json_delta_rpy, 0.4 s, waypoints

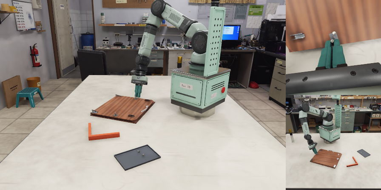R 354 126 32, -16 33 -93, 90 43 0, 6. Camera -596 1012 487, 67 -66 -33, -70 -72 1

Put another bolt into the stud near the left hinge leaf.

{"arm": {"position": {"x": -0.9, "y": -0.6, "z": -1.3}}}
